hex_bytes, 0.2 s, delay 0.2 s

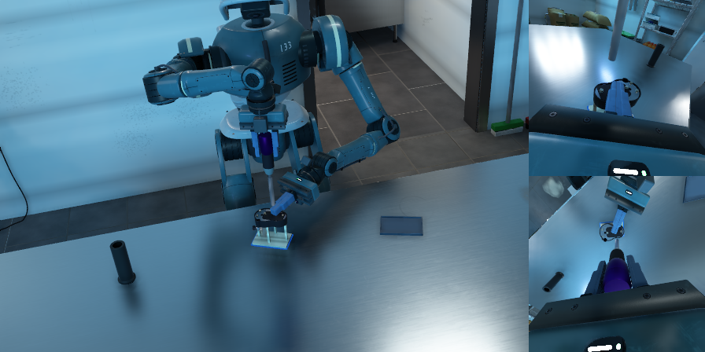R -80 833 1411, 0 100 0, 99 0 -16, 35. L -76 1036 1439, -69 19 -70, -71 0 70, 0. Base. Camera 1130, -6 54 84, 99 10 0

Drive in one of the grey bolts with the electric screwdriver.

809819871800800800FFF800800800800800800FFF800800800
